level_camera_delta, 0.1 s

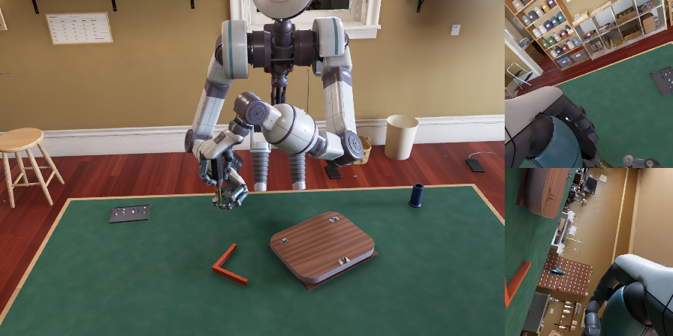R -130 864 1127, -53 18 -83, 79 -26 -56, 0, tips 24 50 132, 28 63 135, 9 55 82. L -130 744 1131, 1 100 1, 90 -1 44, 22, tips 22 -36 153, 34 -78 154, 8 -80 154. Base. Camera 1795, -1 53 85, 100 3 0

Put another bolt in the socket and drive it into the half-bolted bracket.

R500500500t500502499i500498498m500500501 L499491499500500500485t503472491i498511496m500514494 B500500500
